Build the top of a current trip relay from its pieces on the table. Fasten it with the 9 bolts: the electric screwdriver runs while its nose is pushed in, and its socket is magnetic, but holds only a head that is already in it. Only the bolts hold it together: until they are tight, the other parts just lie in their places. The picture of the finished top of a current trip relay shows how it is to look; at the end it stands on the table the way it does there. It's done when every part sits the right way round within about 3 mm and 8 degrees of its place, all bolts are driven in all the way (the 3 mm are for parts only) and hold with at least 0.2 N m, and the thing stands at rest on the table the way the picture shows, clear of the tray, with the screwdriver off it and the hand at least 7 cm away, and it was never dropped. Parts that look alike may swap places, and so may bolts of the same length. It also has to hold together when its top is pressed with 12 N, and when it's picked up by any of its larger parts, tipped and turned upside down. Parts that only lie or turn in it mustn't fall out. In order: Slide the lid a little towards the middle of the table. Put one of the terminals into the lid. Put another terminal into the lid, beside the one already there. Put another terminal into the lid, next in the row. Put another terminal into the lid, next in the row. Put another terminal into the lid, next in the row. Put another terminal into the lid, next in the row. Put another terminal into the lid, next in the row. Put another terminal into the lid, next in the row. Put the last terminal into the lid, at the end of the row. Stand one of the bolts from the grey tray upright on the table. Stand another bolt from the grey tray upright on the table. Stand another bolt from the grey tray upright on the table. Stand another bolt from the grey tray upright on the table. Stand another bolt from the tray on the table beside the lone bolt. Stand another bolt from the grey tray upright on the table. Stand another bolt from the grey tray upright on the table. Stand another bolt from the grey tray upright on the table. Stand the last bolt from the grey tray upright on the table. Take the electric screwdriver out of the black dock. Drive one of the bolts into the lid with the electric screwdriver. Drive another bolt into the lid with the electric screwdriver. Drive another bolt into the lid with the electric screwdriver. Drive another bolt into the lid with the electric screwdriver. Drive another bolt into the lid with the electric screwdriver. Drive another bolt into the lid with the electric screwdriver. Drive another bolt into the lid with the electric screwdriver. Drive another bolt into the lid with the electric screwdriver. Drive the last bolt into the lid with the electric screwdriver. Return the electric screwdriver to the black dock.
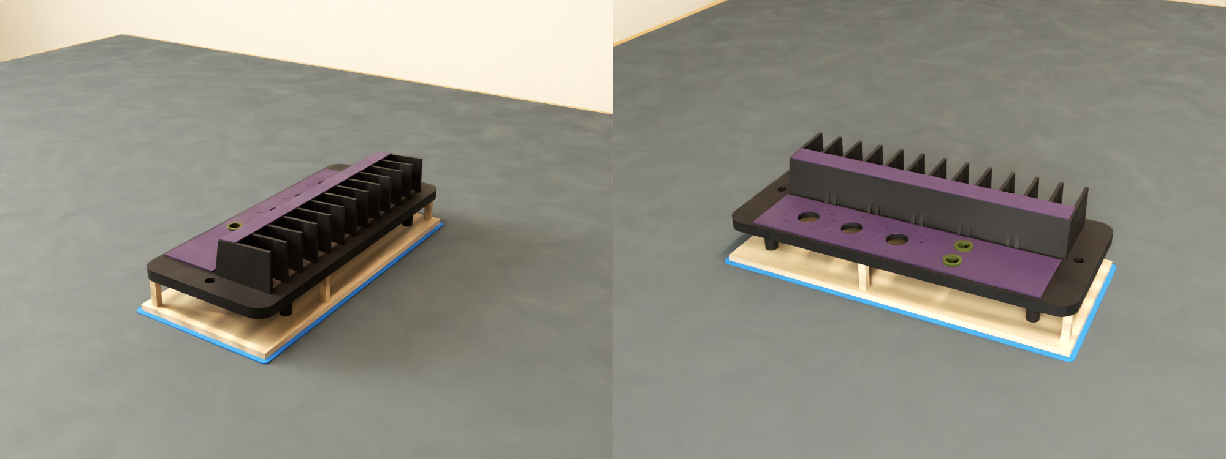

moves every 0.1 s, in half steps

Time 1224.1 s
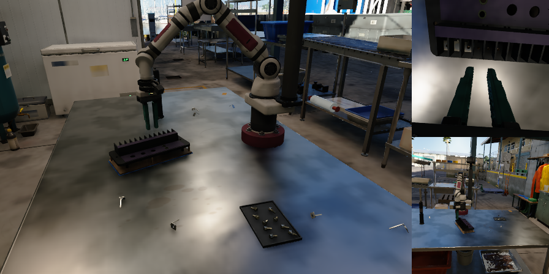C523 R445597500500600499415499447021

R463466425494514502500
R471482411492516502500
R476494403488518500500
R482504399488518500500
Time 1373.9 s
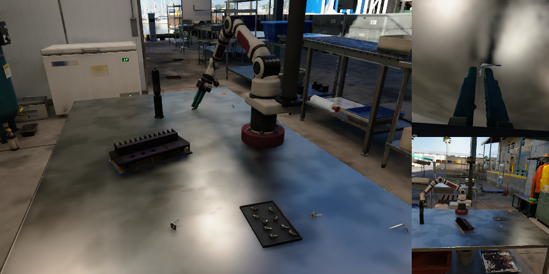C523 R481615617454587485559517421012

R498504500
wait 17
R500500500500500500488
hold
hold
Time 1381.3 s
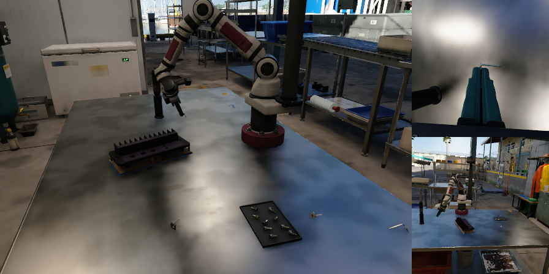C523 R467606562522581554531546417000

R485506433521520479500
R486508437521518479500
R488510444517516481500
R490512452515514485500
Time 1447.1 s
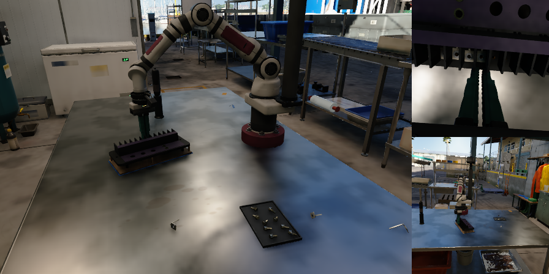C523 R440607496500600500416500445004

R492464508500500500508
R494450502
R500444490498498500500
R512454457492496498500
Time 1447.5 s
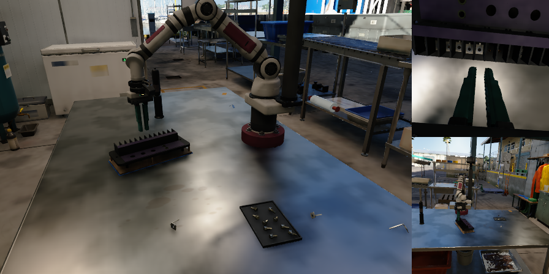C523 R439596495500600499417499444012

R525472425488494496500
R532488407486494497500
R534494401484494495500
R534498399482492495500
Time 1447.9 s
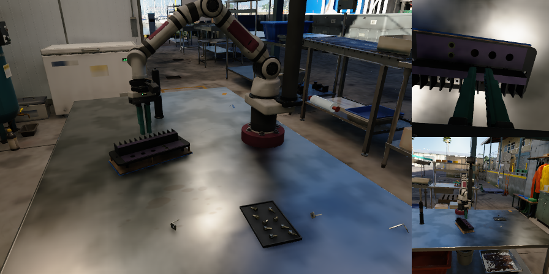C523 R445593478502599490419496442012

R534498399482492495500
R536498401484492493500
R536500399484492493500
R534504397482492493500
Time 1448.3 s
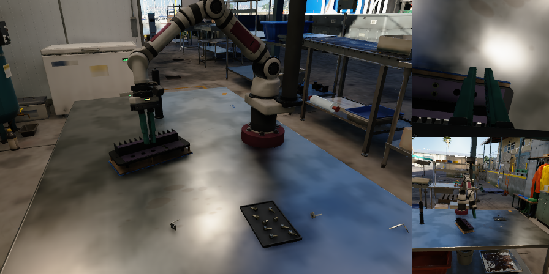C523 R453593454508597478423492437012

R534506397482492493500
R534510399482492493500
R536512399482492493500
R538512400482492491500
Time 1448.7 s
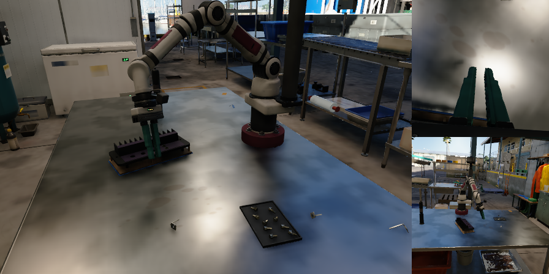C523 R461595433515593468426489433012

R538514398482490491500
R536516401482490491500
R534518403484492491500
R534520403484492491500
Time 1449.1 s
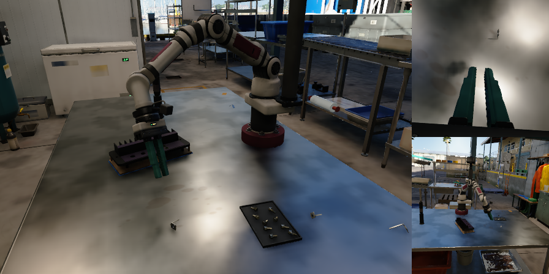C523 R467598414523589460430487430012

R534520407484490491500
R531520415484492493500
R525520427486494493500
R520520441490496492500
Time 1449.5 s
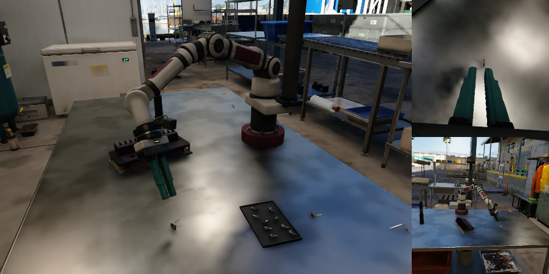C523 R474602395532582453434484427012

R514522453492496494500
R509524466
R505526478494500498500
R502524488
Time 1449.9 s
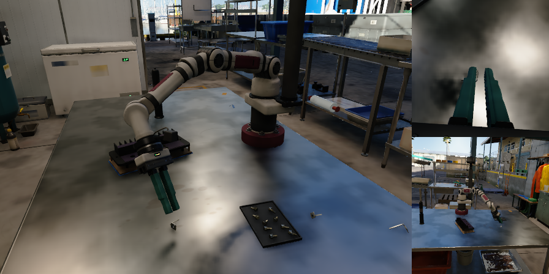C523 R476607389535580451435483426012

R500520494498500500500
R500516498
R500510500
R498506500
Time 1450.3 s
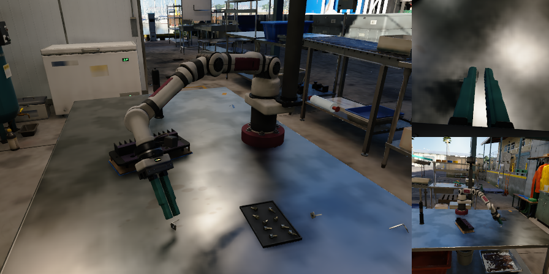C523 R476610388535580451435483426012

hold
R500500500
hold
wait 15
R500502500
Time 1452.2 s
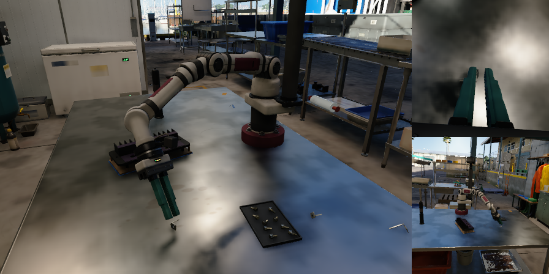C523 R476610388535580451435483426012

R498506500
R498510502
R498512502
R500514500
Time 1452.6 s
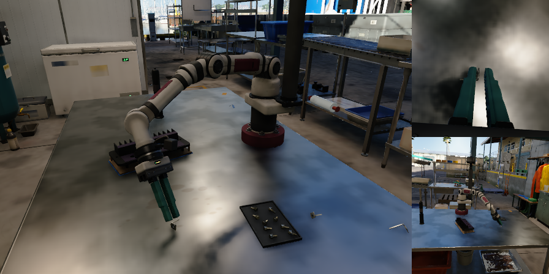C523 R476612389535580451435483426012

R500514500
R500512502
R498510502
R498508500
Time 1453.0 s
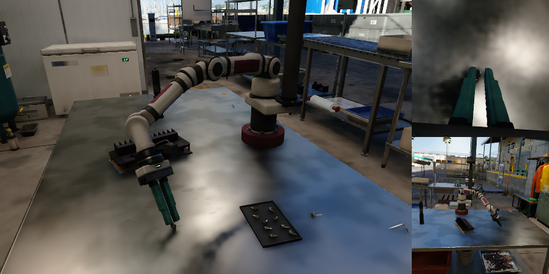C523 R476615389535580451435483426012

hold
hold
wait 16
R500500500500500500488
hold
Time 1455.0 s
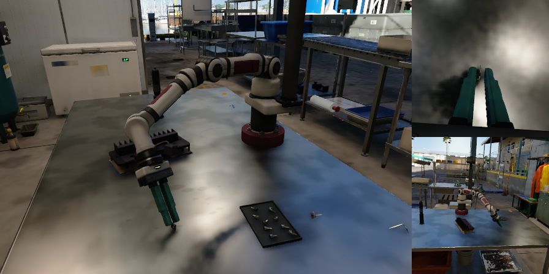C523 R476615389535580451435483426012

hold
hold
hold
hold
hold
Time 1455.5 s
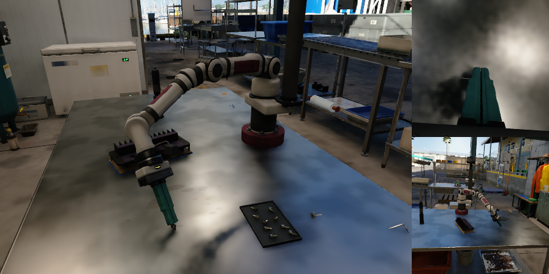C523 R476615389535580451435483426000

hold
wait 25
R500494500
R500486500
R500476506504504502500
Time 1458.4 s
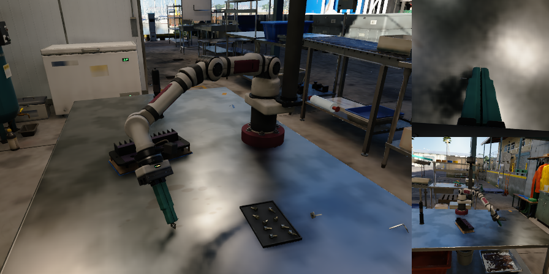C523 R476615389535580451435483426000

R498474512508510504500
R499478520512518506500
R499484528518526507500
R499490534520528509500
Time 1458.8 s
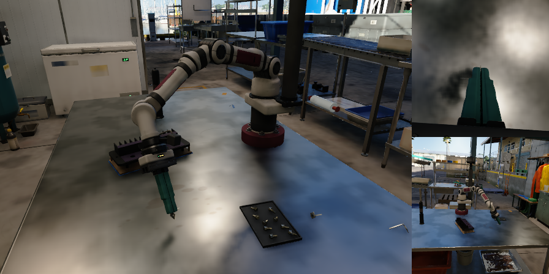C523 R475609393525585454426486434000

R499494534520528509500
R499496534520530509500
R499498534522530509500
R499500536522528509500
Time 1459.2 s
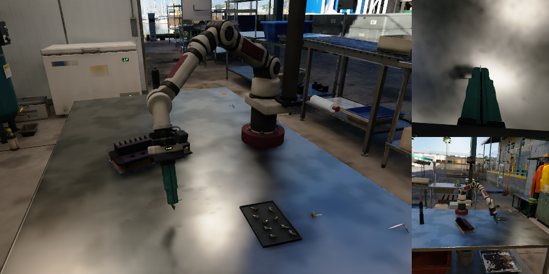C523 R475608400510592463414489450000

R497500536522528509500
R497500534522530509500
R497500532522530509500
R497500534522530509500
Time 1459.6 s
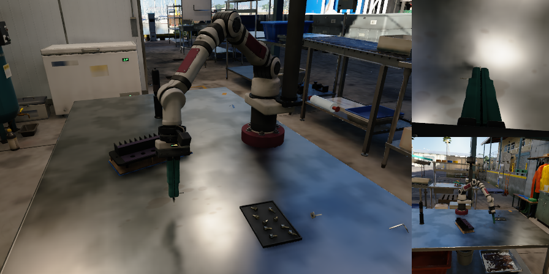C523 R475608407497597477406490468000

R497500536522530509500
R497498534522530509500
R497498532520530509500
R495500534520530509500
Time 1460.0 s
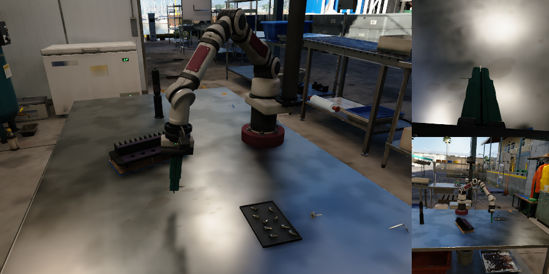C523 R475608415487599494402487488000

R495500534522530509500
R495500534522530509500
R497500536520530509500
R499500536520530509500
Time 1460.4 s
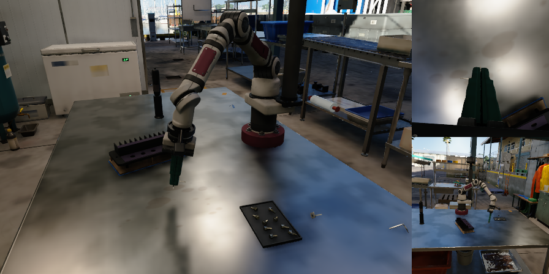C523 R474607422482598512402481507000

R499500534522530509500
R497502534522528509500
R497504534520528509500
R497502534520530509500
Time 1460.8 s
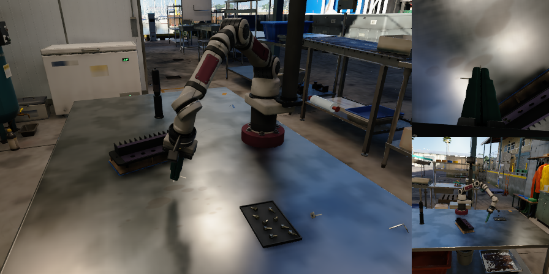C523 R474608429480593531407472525000

R499500534522530509500
R499500536522528509500
R499502534520528509500
R497502534520530511500
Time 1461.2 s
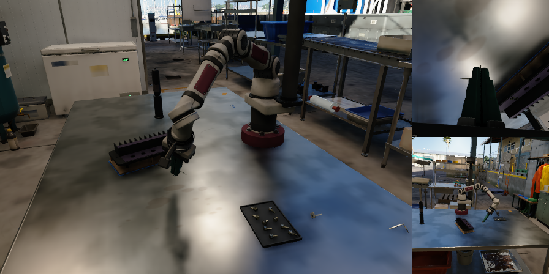C523 R474608436482586547415462537000

R497502536520530509500
R499502536520530509500
R499504534520528509500
R497508532520526509500
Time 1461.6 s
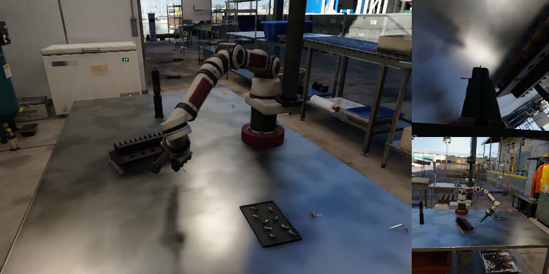C523 R473608444490576564430449550000

R497512528518524507500
R501516522514518505500
R501518516508512504500
R500516508504506502500
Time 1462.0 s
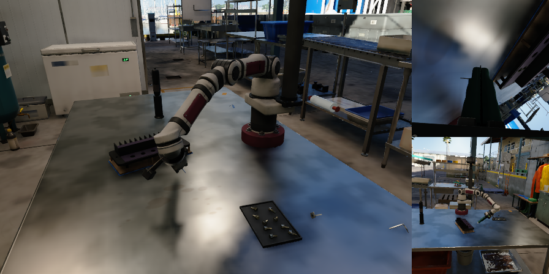C523 R473612449497569573440441553000

R500514504
R500512500502500500500
R500510500
R500506498
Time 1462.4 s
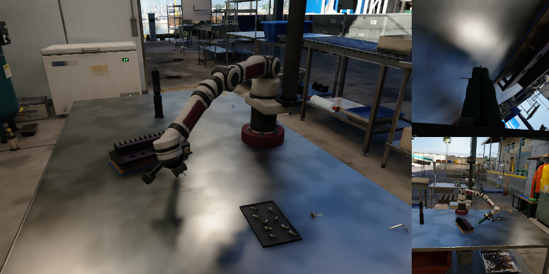C523 R473614449497567574440440553000

R500504498
R500504500
hold
hold
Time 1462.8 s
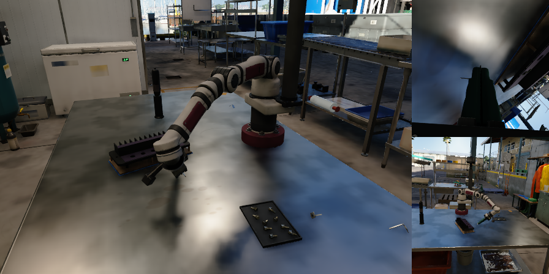C523 R473615449497568574440440553000

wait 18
R500500500500500500514
R500500500500500500509
hold
hold
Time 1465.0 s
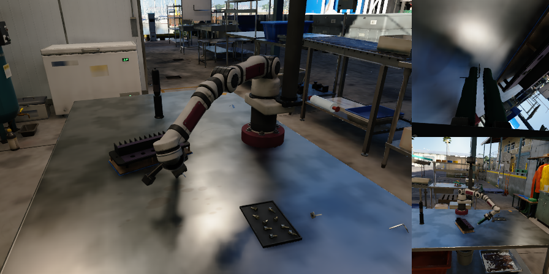C523 R473615449497568574440440553009

hold
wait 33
R500498498
R500494494
R502488490498498500512
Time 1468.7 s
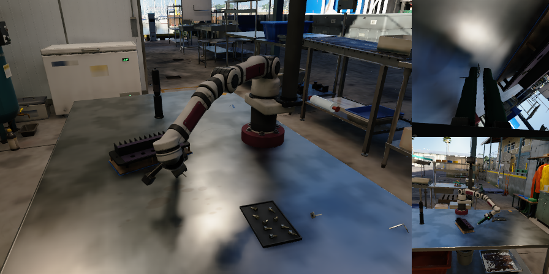C523 R473614448497568574440440553009

R501482486498494498500
R499480486496490494500
R498486492490480490500
R498494500486472489500
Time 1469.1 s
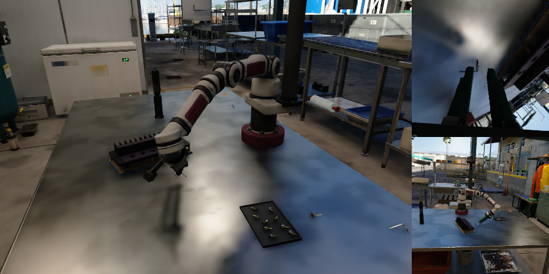C523 R473611446494571570433445550021

R500498502485470487500
R498500502485470485500
R498498502485470485500
R500498502485470487500
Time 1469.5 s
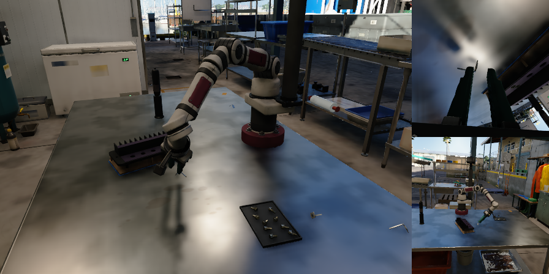C523 R473611447487579560418457538021

R500498502485472487500
R500498502485472485500
R500500504485470485500
R498500504485470487500
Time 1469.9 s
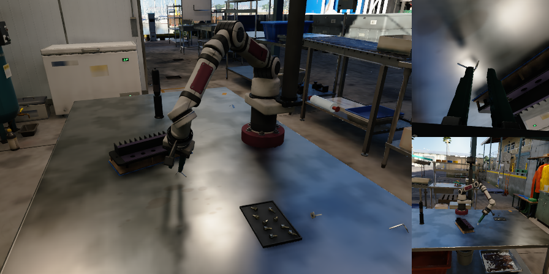C523 R473611448483586547407470522021

R498500504485470487500
R498500502485470485500
R498500502485470485500
R500500502485470485500
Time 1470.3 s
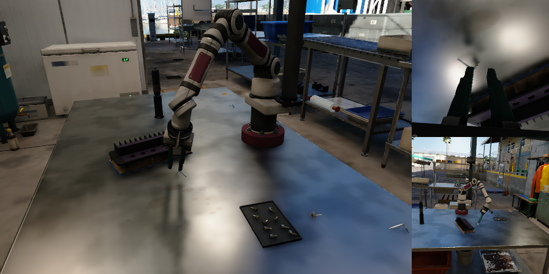C523 R472611448484592536402480506021

R500500502485470487500
R500500502485470487500
R500500502485470485500
R498500502485470485500
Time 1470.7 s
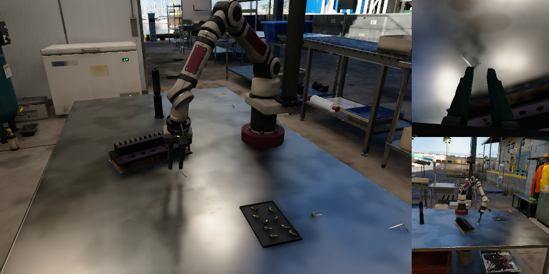C523 R472611449488597520402491482021

R500498502485472485500
R500498502485470485500
R500498504485470487500
R498500504485470487500
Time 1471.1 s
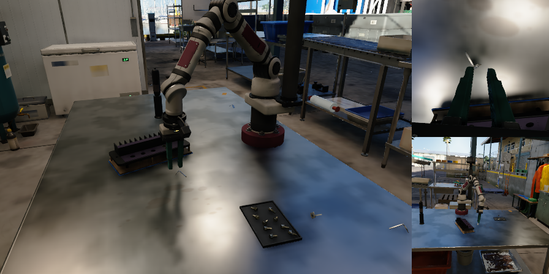C523 R472610449495600507408498461021

R500500504485470485500
R500500502485470485500
R500498502485470487500
R500498502485470487500
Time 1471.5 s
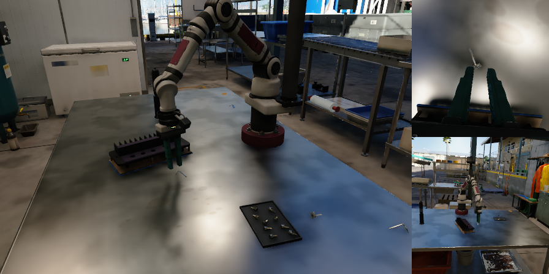C523 R471610450506600496419502442021

R500500504485468485500
R498500502485468485500
R500500502485470487500
R500500502485470487500
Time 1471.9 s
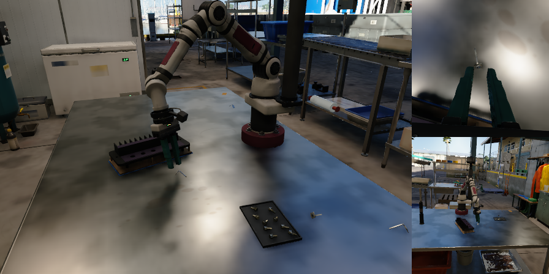C523 R471610451518598488435503424021

R500502504487472486500
R500506504490476488500
R500510502492482490500
R500514502494488494500
